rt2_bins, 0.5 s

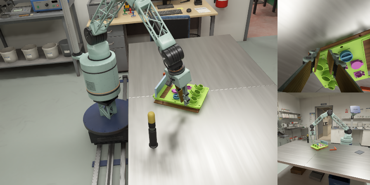R -200 -847 844, 26 -8 -96, 42 91 3, 26. Base. Camera -1257 -1310 1708, 66 49 -57, 55 -83 -9

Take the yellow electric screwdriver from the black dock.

0 94 136 156 144 130 67 166 128 128 128
